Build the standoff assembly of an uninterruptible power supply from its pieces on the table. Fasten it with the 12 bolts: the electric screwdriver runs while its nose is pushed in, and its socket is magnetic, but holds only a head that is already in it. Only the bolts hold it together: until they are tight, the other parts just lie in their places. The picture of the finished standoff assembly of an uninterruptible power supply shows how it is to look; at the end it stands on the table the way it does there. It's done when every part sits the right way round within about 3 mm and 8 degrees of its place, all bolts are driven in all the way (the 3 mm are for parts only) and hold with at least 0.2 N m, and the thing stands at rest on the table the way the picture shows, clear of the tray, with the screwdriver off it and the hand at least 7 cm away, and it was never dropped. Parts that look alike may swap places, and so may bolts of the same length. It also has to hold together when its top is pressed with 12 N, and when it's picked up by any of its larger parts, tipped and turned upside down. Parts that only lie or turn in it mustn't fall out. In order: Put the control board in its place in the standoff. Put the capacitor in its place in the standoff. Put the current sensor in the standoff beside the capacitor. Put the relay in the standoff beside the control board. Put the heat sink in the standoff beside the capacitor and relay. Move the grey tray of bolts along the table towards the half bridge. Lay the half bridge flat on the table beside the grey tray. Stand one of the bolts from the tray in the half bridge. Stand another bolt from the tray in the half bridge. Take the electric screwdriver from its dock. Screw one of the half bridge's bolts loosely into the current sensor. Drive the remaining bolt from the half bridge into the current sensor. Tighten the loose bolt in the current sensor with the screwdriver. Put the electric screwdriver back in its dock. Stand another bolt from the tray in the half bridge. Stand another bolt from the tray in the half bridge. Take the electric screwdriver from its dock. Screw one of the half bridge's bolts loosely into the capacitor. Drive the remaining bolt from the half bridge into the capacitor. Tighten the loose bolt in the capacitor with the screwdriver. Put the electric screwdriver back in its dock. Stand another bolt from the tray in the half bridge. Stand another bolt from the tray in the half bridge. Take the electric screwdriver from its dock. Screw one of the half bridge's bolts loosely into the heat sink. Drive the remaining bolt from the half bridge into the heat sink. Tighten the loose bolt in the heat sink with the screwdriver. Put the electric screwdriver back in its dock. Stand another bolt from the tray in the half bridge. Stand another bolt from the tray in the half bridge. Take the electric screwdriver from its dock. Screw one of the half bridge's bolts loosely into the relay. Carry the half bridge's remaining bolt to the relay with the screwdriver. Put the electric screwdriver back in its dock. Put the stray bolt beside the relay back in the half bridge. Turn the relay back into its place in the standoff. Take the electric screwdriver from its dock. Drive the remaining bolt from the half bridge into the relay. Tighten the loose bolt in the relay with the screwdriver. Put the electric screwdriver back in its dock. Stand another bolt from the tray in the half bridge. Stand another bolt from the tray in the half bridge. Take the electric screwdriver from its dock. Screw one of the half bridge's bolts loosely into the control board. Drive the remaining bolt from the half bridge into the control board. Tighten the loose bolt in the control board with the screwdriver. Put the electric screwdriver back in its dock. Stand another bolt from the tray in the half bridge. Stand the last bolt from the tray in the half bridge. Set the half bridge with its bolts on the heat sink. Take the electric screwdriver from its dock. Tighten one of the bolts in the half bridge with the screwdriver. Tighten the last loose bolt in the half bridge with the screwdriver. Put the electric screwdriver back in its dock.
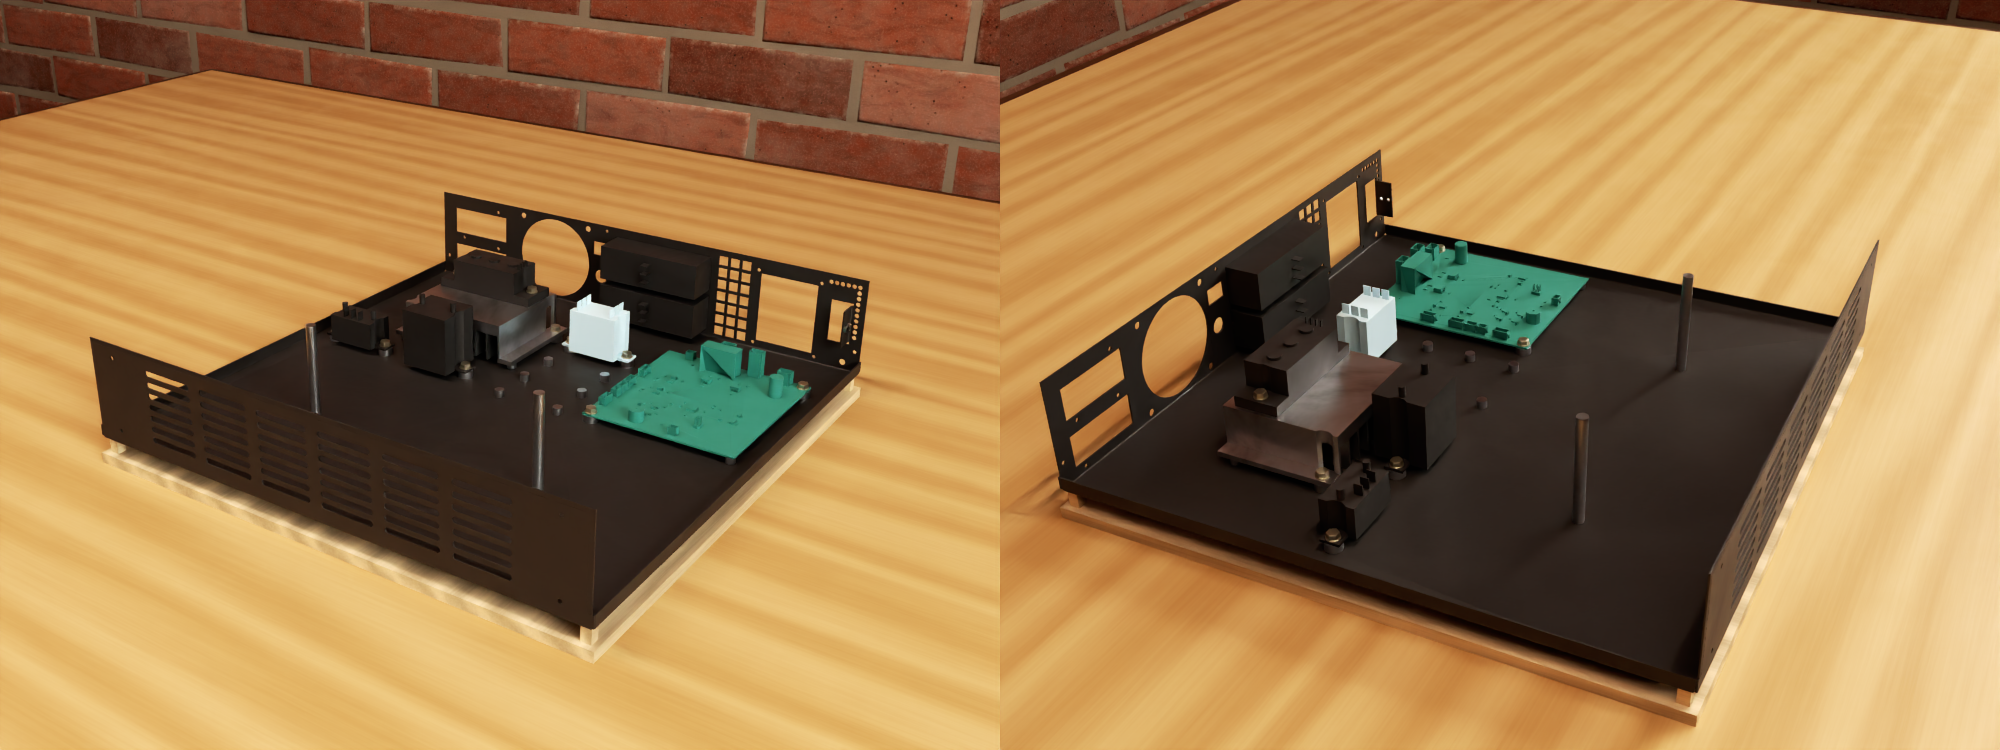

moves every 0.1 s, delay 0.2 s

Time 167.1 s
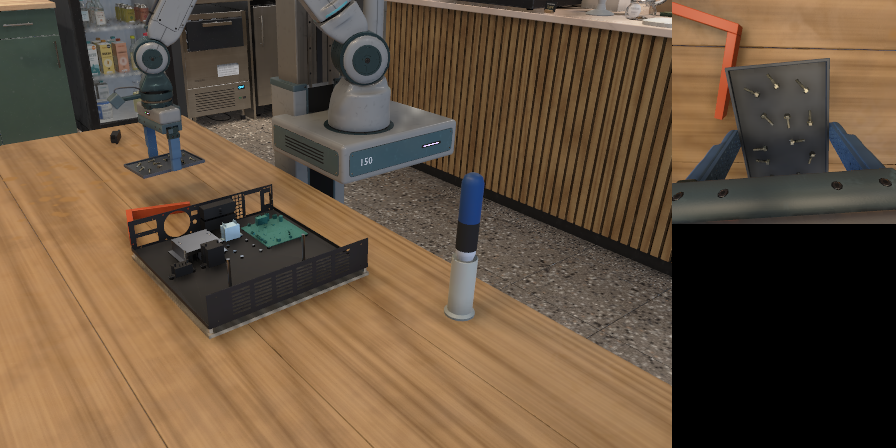C525 R406615570499600500435499576096e459486583

R475514537501503500500
R476514537
R477514536500502501500e481519522
R480515532500502501500
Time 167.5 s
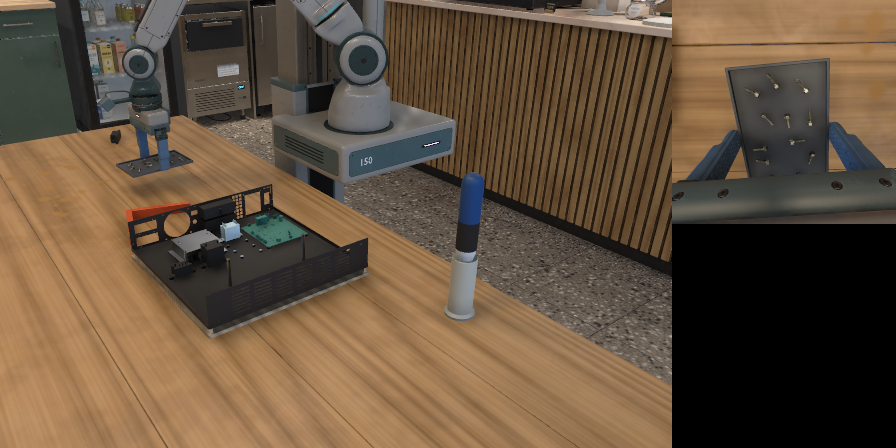C525 R396621586500600501437499578096e451492591

R484516525500502500500
R490516513
R496515506
R500511501
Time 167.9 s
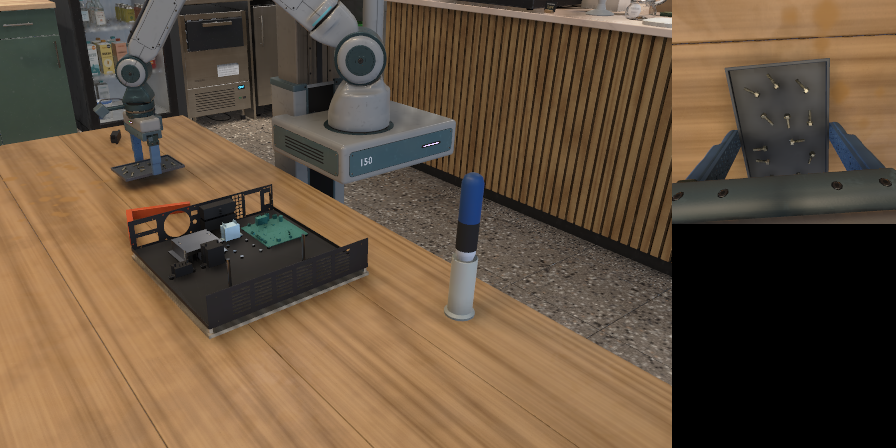C525 R388629598500600501439499580096e443500598

R502507500
R501503499
hold
hold
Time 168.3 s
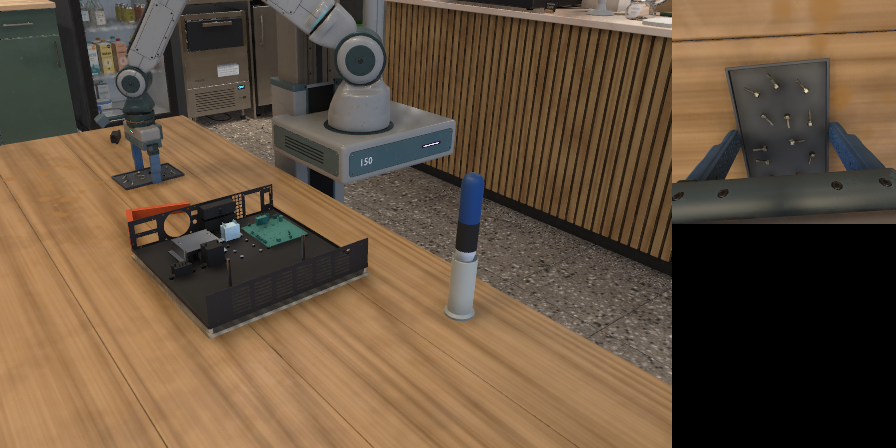C525 R387634599499600501439499580096e440504599

R501499500
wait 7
R502499500501500500514
R502495500501500500513
R502487501
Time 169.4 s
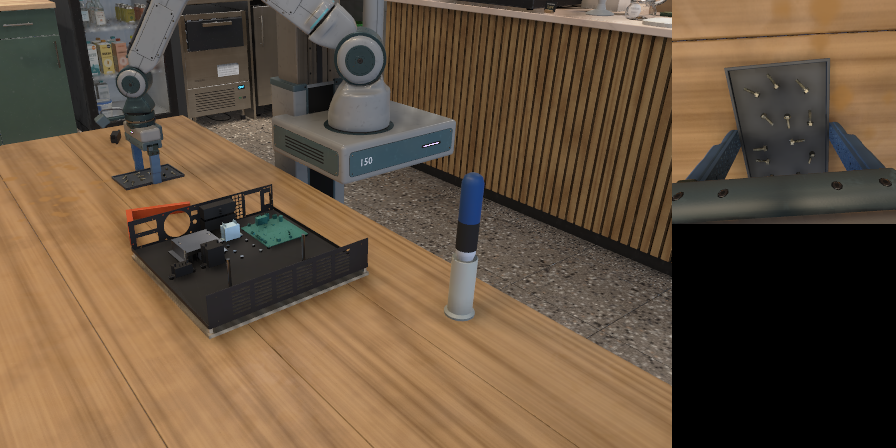C525 R387634599500600500439500580096e440504599

R502479501
R503469502500500501500
R505459503499500501500
R506457504
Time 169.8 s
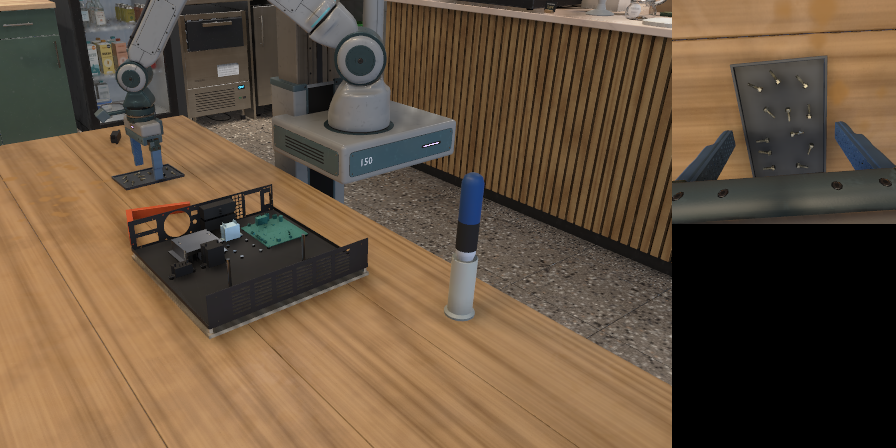C525 R388631599500600501439499579109e442501599

R506465503499500500500
R503478502
R501490501
hold
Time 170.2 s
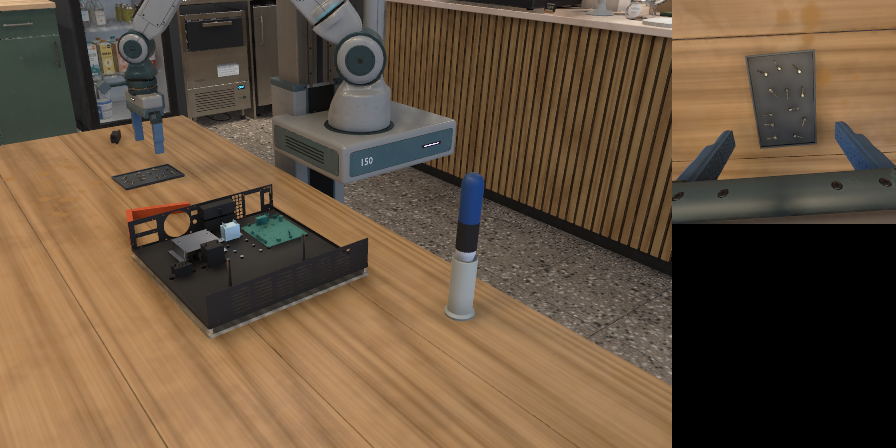C525 R390614600498600500439499579109e451491600

hold
hold
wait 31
B495500500
B485500500
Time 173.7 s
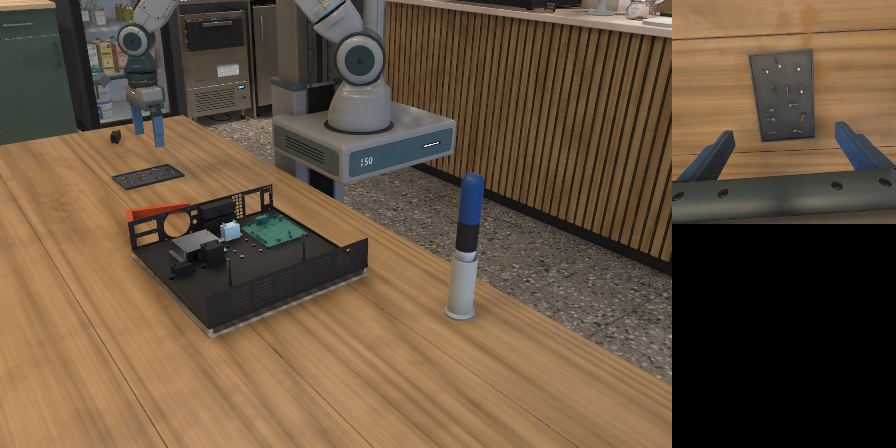C525 R391611600499600500439499579109e453490600

B470500500
B456500499
B445500499
B438500499
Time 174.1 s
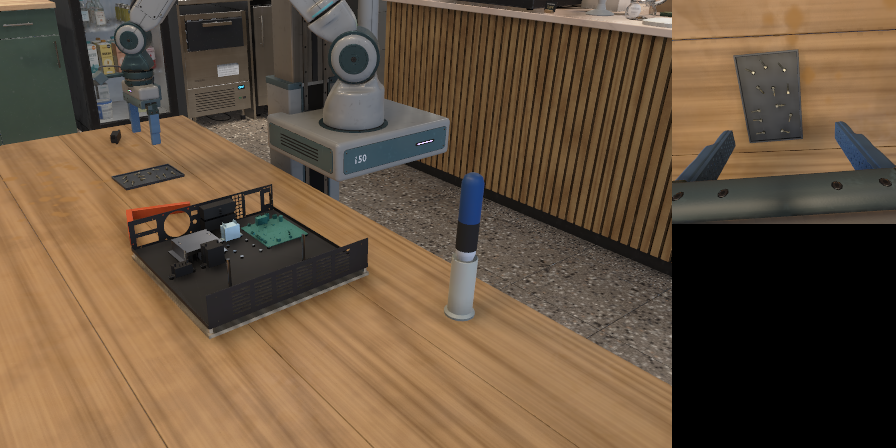C525 R387611604499600500439499579109e450490605

B435500500
B435500500
B439500499
B447500499
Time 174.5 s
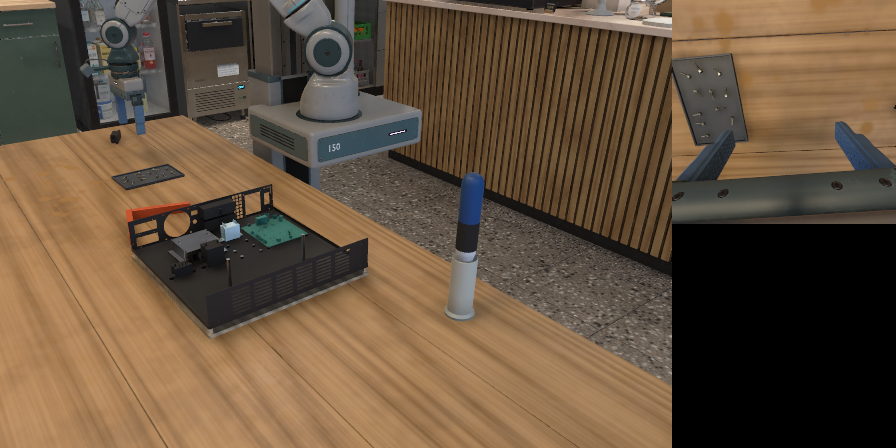C525 R373611624499600500439499580109e435490624

B458500499
B471500500
B486500500
hold
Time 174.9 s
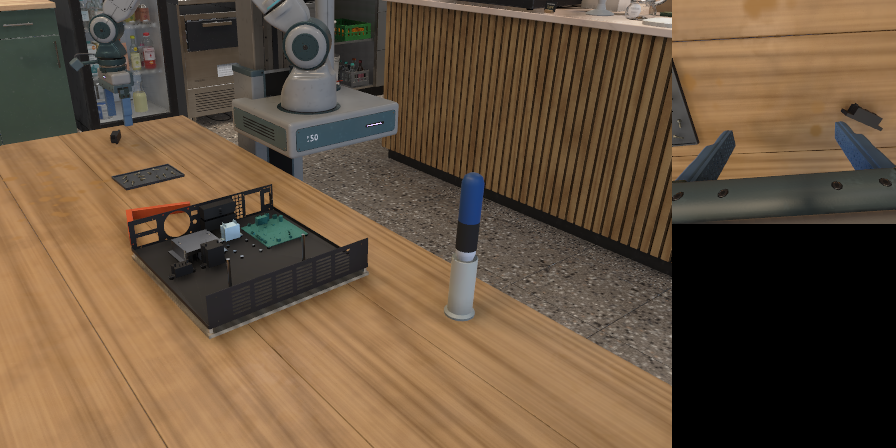C525 R359611644499600500440500580109e422490642

hold
hold
hold
hold
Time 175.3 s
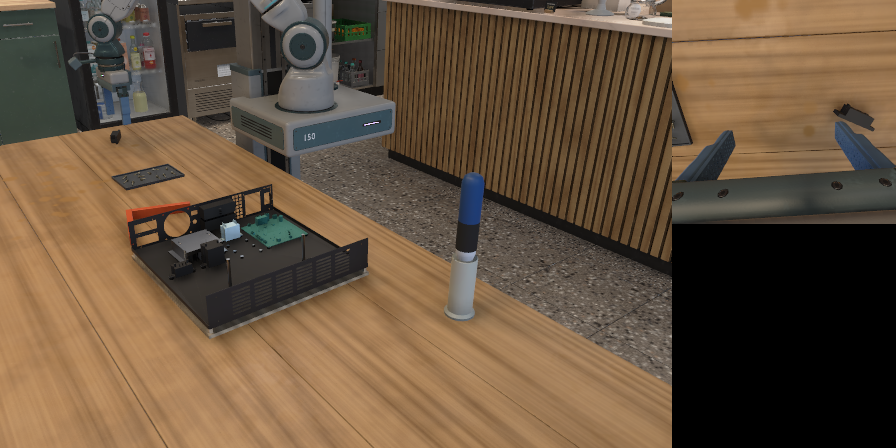C525 R358611645499600500440499580109e420490645

hold
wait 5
R500500501
R497501505501500499500
R492502510502500498500
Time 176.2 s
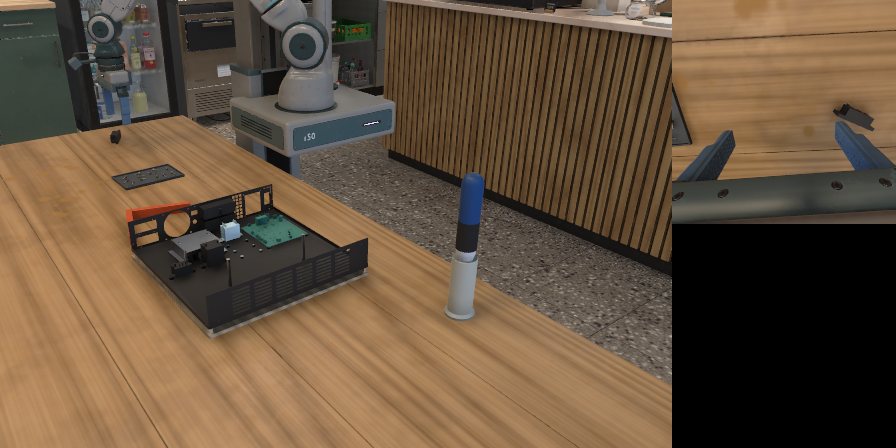C525 R358611645499600500440499580109e420490645

R485504520503500496500
R479507529504500494500
R474508536505500493500
R474509536505500493500
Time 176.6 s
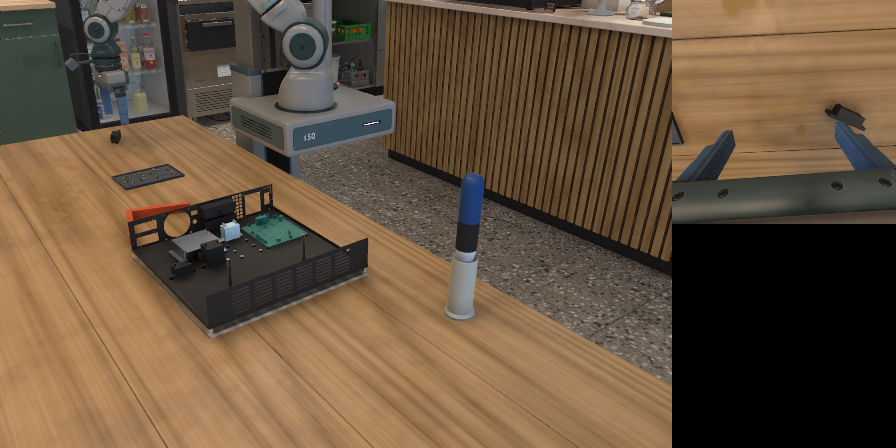C525 R355612649502600502440499580109e417493646

R479506529504500494500
R486503520503500496500
R493501509
R498500502501500500500
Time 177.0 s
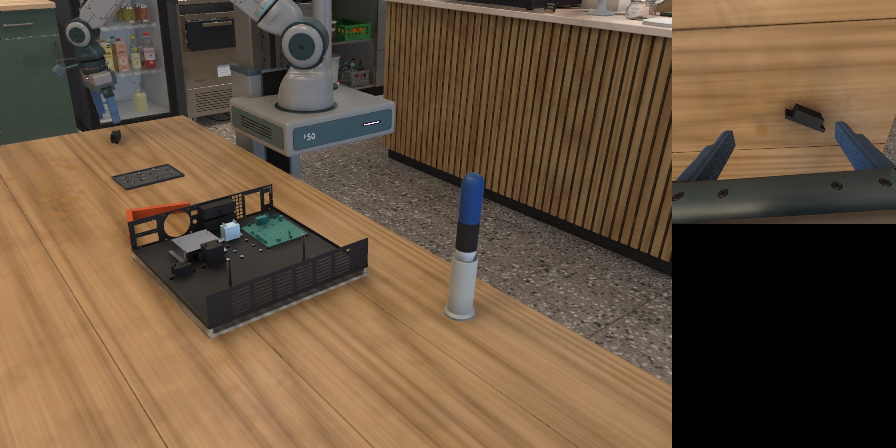C525 R345615663512599508440500580109e408504649

hold
hold
hold
hold
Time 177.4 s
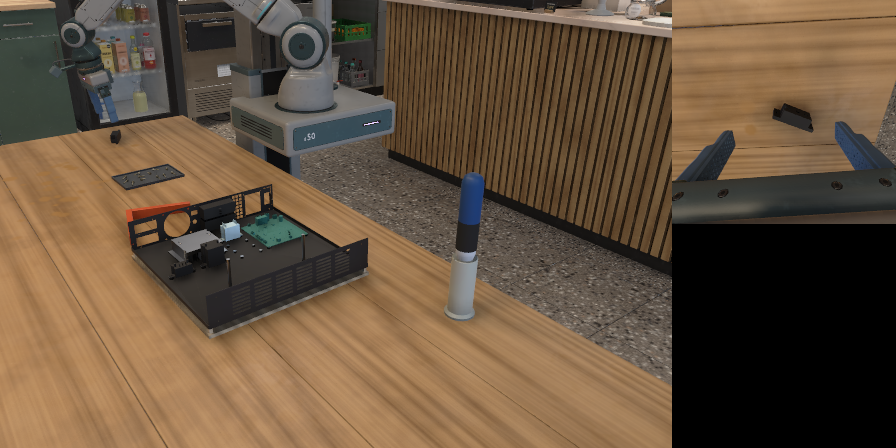C525 R343615665513599510440500580109e406506649

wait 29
B498500500
B488500500
B472500499
R499501502 B456500499
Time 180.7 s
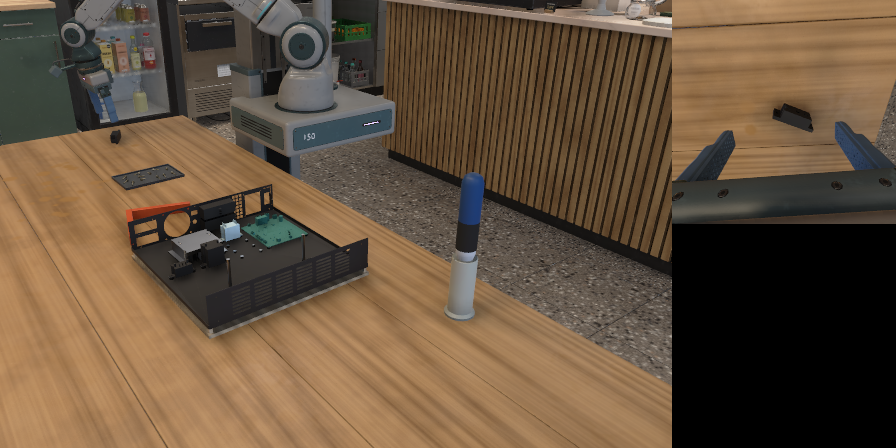C525 R343615666513599510440500580109e406506649

R499501503 B449500499
B452500499
B463500499
B479500500
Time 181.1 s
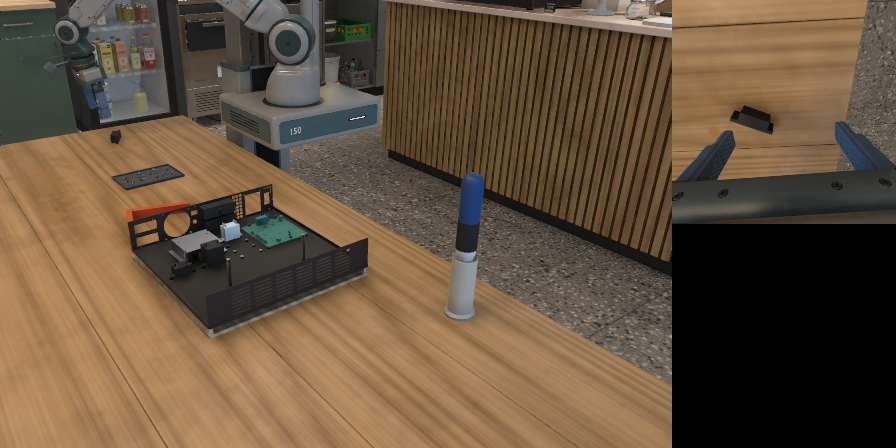C525 R334616678513599510440500580109e397506662

hold
hold
hold
hold
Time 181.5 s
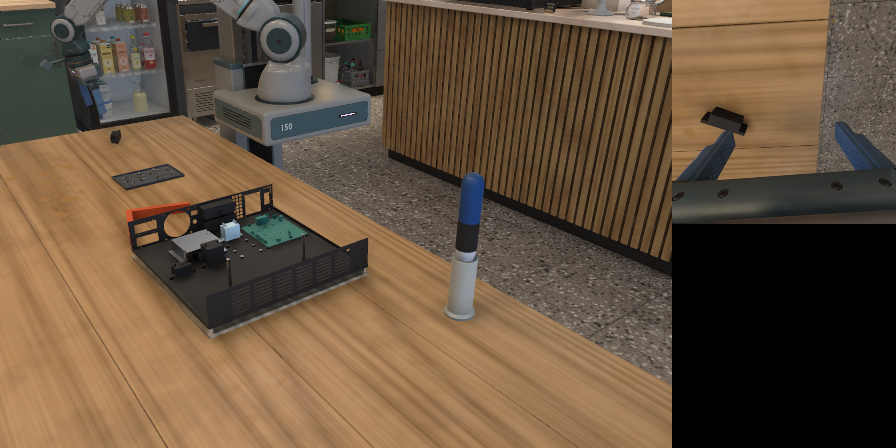C525 R328615687513599510440500580109e391506670

R500500500
hold
hold
hold
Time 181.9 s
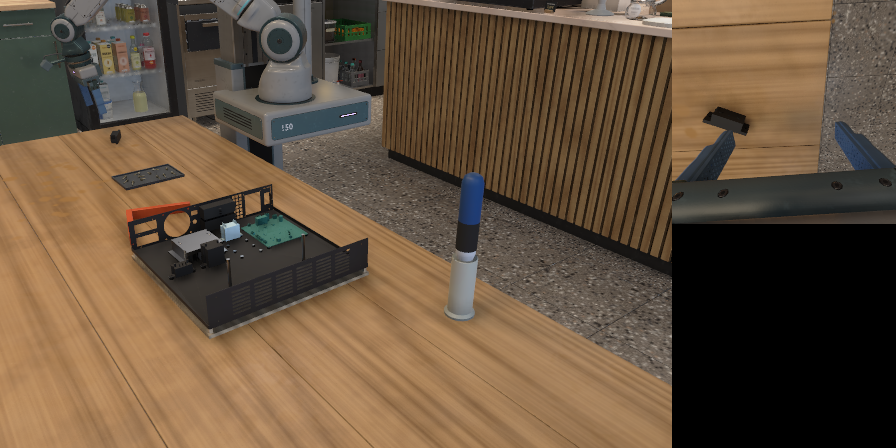C525 R328615686513599510440500580109e391506670

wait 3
R501500499501501499500
R503501497503503497500
R505503493505506492489
R509506489508511487500
R511508485511514482485
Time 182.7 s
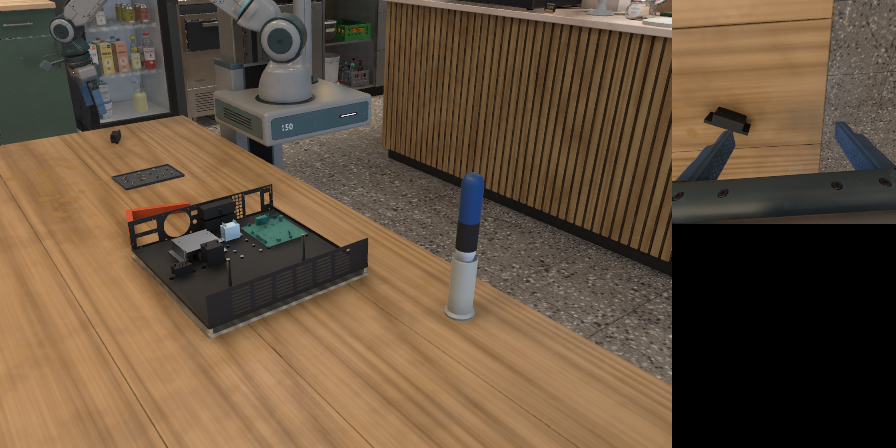C525 R329615686515598511441499581109e391506669

R512508483512516479500
R513508482511517478490
R514508482509517477500
R514508482507517477492
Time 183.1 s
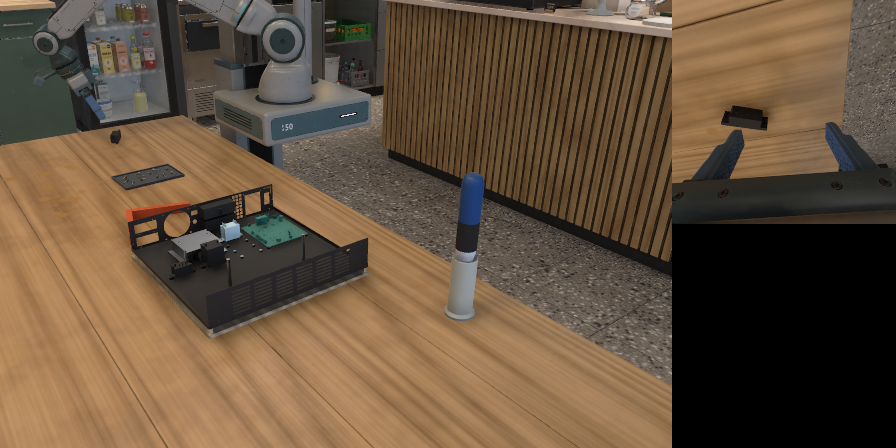C525 R333618680539590519457500590089e384518660

R512509482506516478500
R511510486504512482500
R509512493502507490500
R506510498
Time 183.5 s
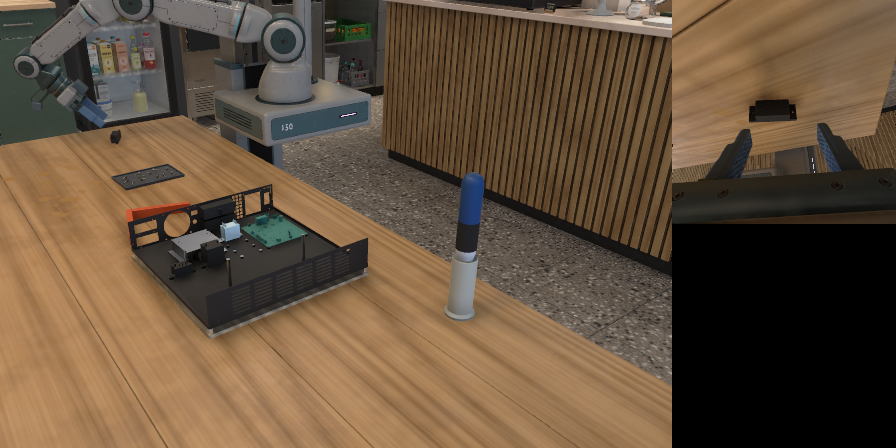C525 R338622673569571515479499598071e376540658

R503505500
hold
hold
hold
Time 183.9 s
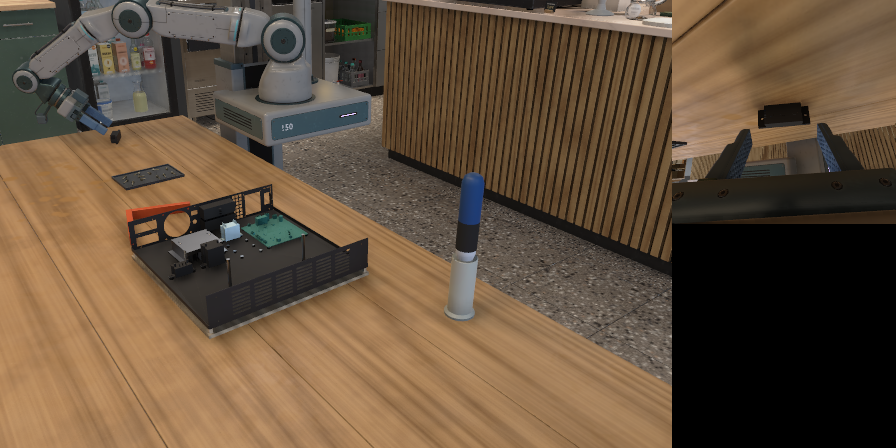C525 R341625671576564512485499599071e374547658

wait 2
R500500500500500500503
R501501500
R502503500500500499493
R503506501
R505509501500500500496
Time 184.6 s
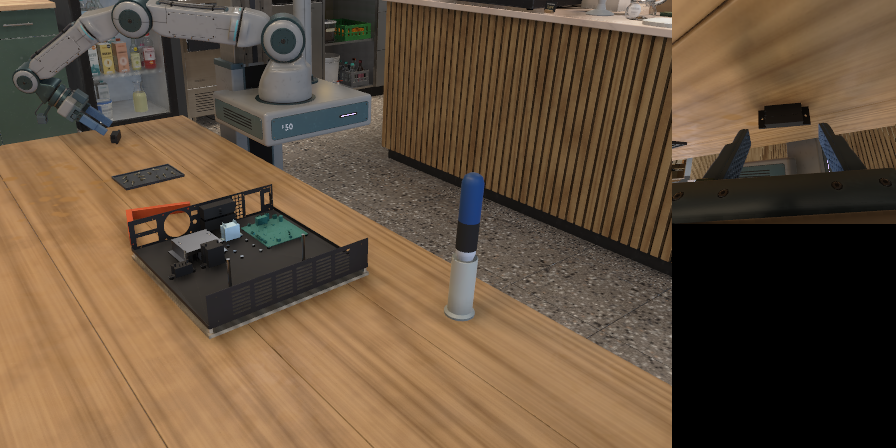C525 R341625671576564512485499599074e374547658

R506511501500500500500
R506511500
R503510500
R501507501
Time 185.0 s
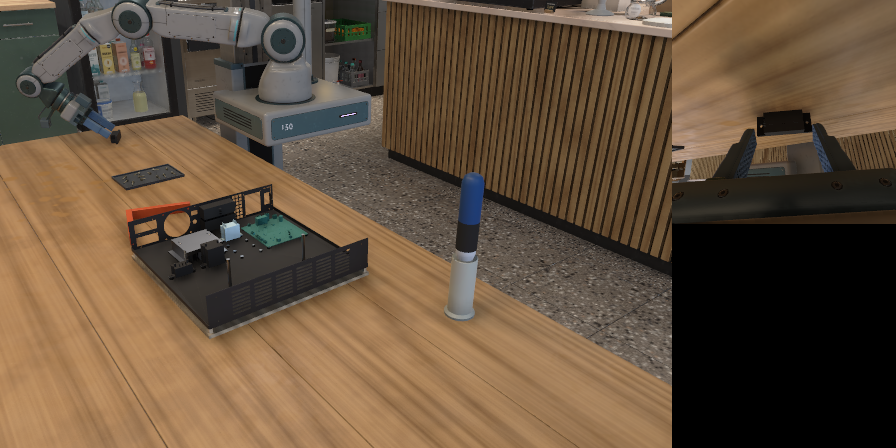C525 R343629671576564512485499599061e374548658

hold
hold
hold
R501500500
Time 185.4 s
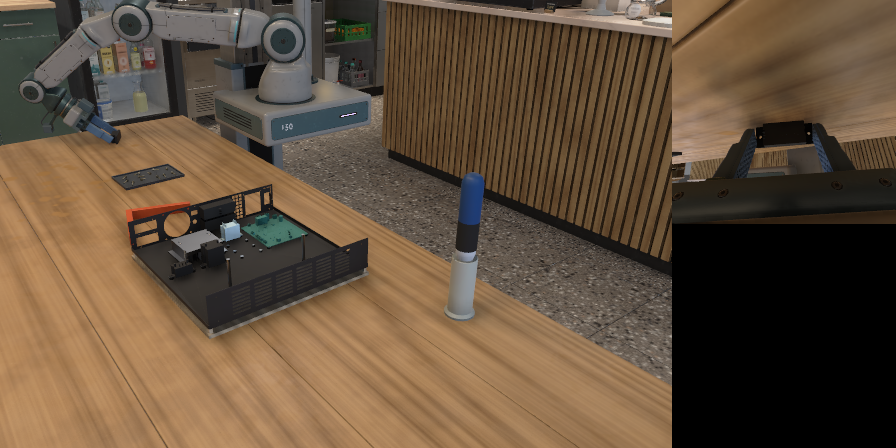C525 R343632672576564512485499599061e374549658

hold
hold
R500500500500500500460
R500500500500500500460
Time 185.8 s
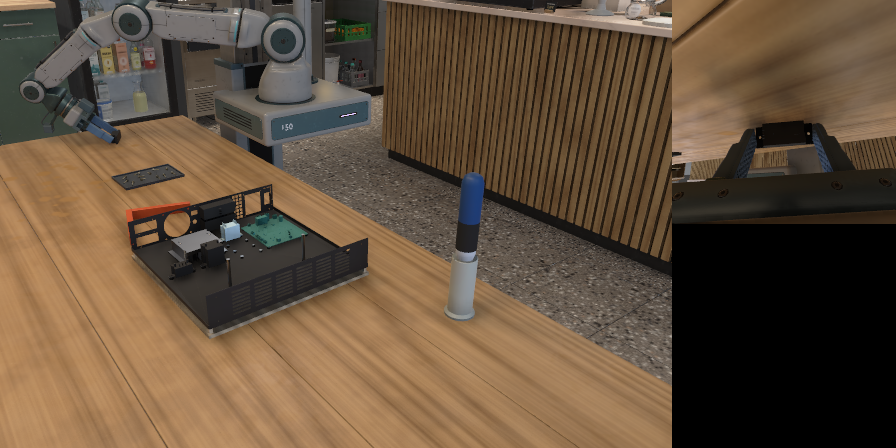C525 R344632672576564512485499599061e374549658

R500500500500500500460
R500500500500500500490
R500500500500500500490
R500500500500500500490
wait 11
R500499500
R500495499
R500489499
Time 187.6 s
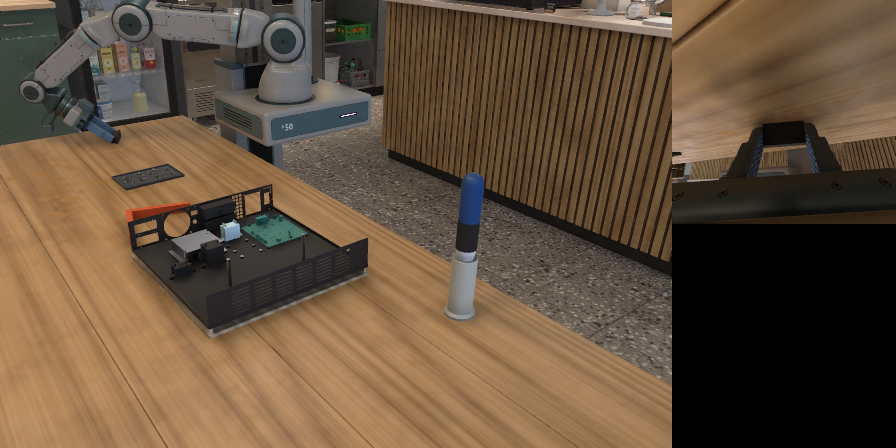C525 R343632672576564512485499599044e374549658

R502484496499496502500
R505482491499490504500
R509484482498483508500
R512488475497477511500
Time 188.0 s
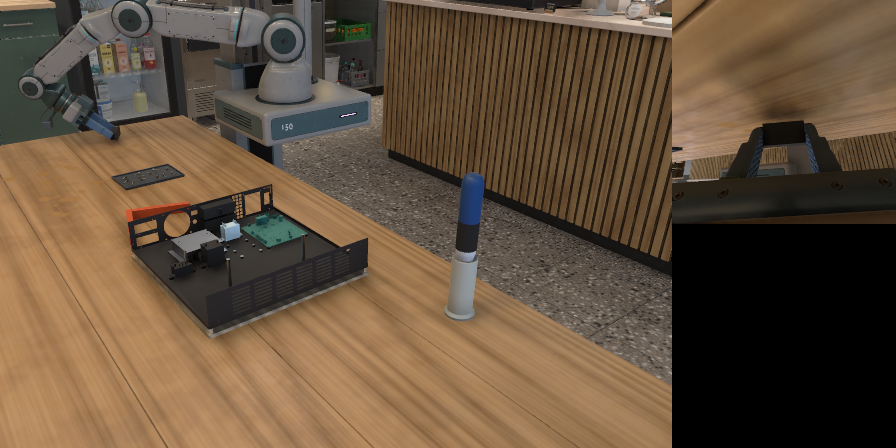C525 R344628671575564513483499599044e375545657

R514489472495473512500e525444472
R514489472494472512500
R514491472492473511500
R514492471491473510500
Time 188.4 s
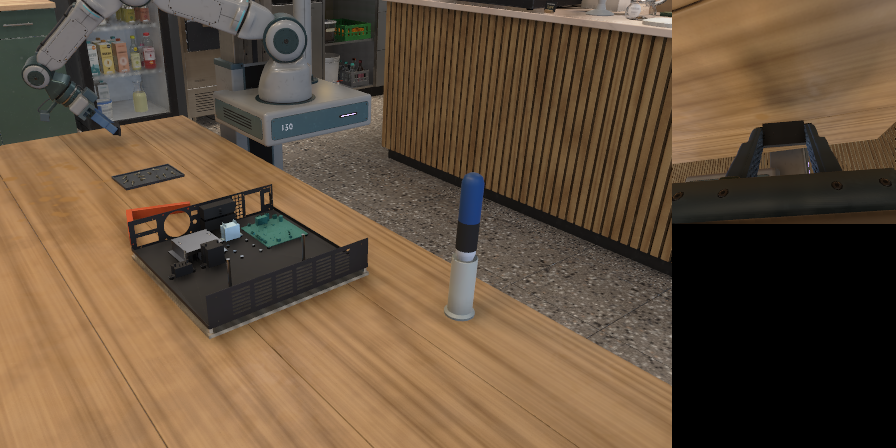C525 R347623664562573528460499591044e382524646

R514494470491473509500
R514496469490473508500
R514498469489473507500
R514499469488473506500
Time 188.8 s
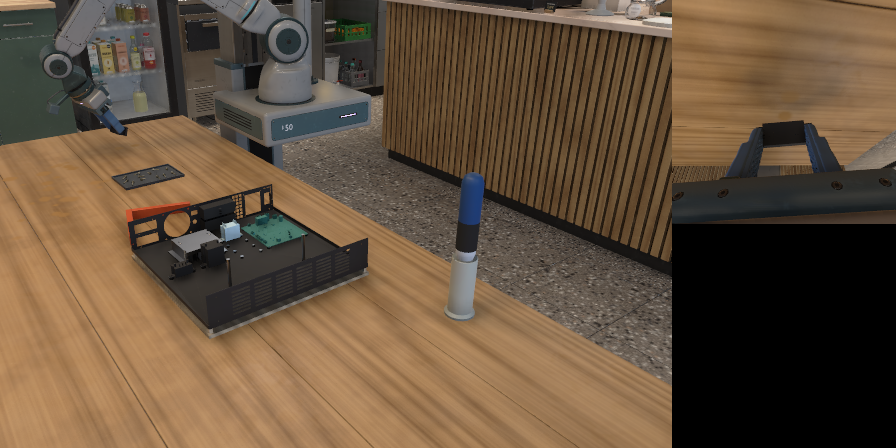C525 R354620650533586539425500566044e394506639

R514499468488473505500
R515501467487473504500
R516502466487473503500e514483508
R516502466486473502500
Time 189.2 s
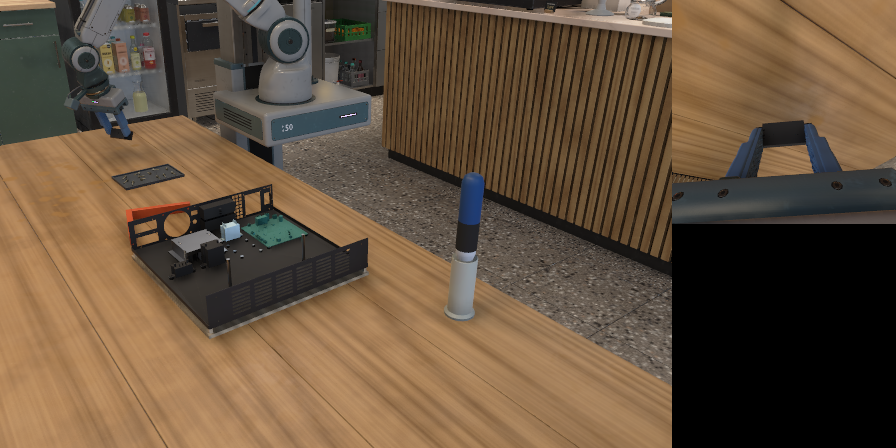C525 R359619637511594533405500532044e404496637

R517501466486473500500
R518501466486473499500
R518500466487473497500
R519500465487473496500
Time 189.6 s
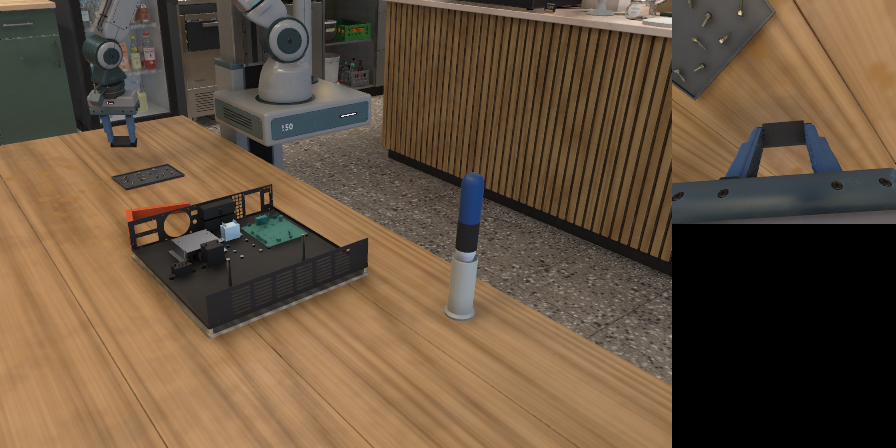C525 R366620623498599516400499494044e409490641

R519500466488473495500
R520500467488474494500
R520500467488474492500
R520500467489473491500
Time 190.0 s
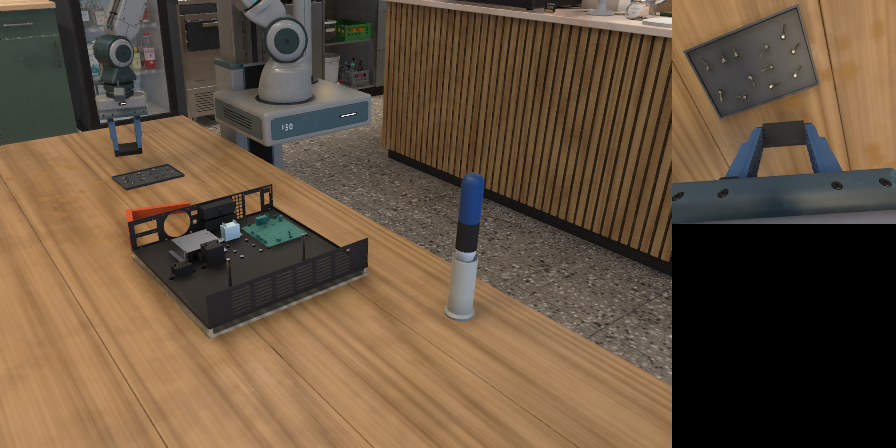C525 R373620610499600500408499461044e408489646

R520500467490473490500
R522500467491473490500
R522500468492473489500
R522501469493473488500
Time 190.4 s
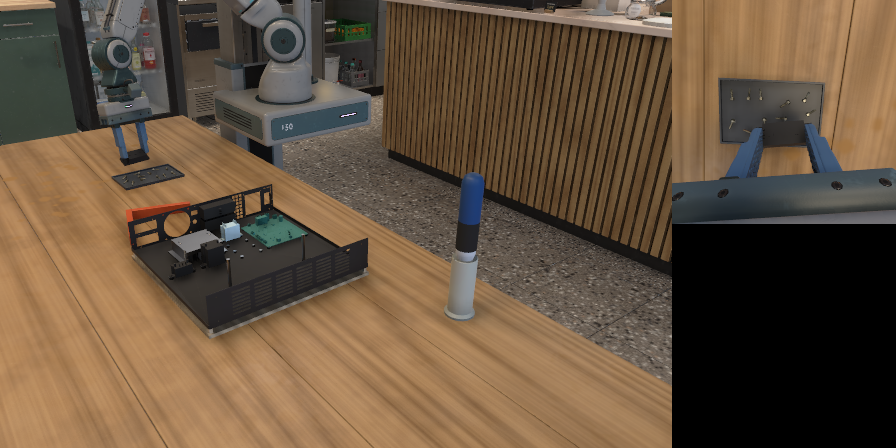C525 R382620595515598487433500426044e401495653

R522503469494473487500e472539495
R522504470495473487500
R522505471497473487500
R522505472498473487500
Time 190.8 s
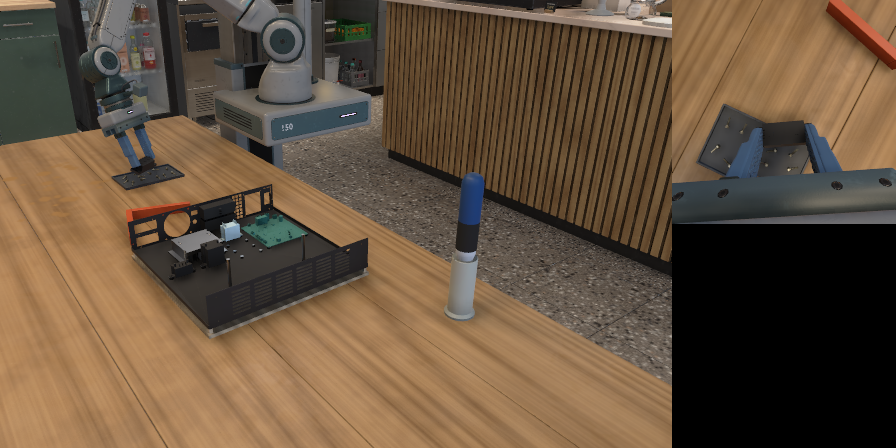C525 R391620582536592487466500406044e390508653

R522506472500473487500
R520506473501474487500
R517509479501478489500
R512513486501484492500
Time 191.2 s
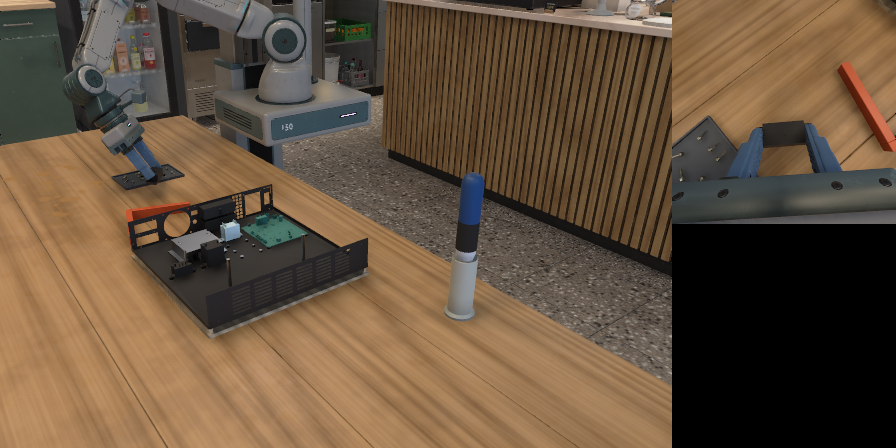C525 R401623570555584502504500400044e383525641

R506514493501491496500
R503512498
R501508500
R500503501
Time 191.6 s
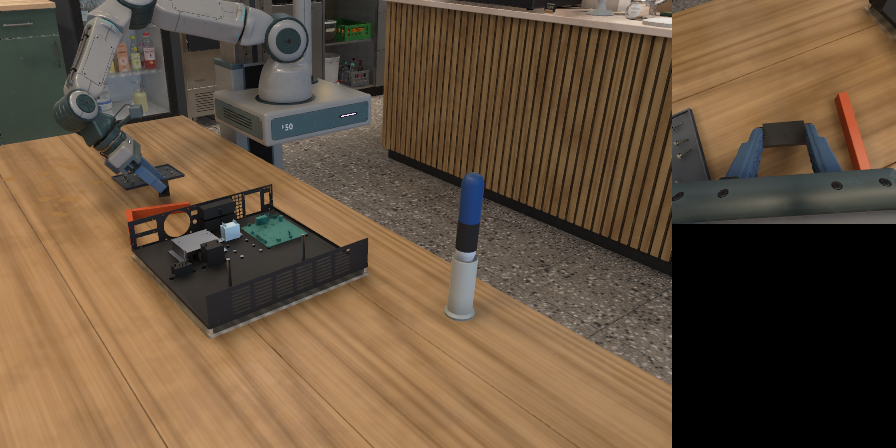C525 R406627564562576518528500404044e383538628

hold
hold
hold
R500500500
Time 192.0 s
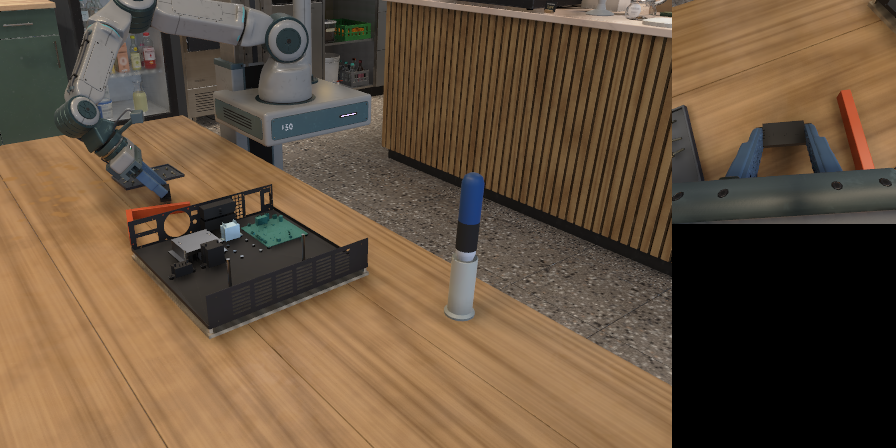C525 R406629564562576518528500404044e383539628

R500501500
R500503500
R500505500
R500505500
R500504501
R500503501
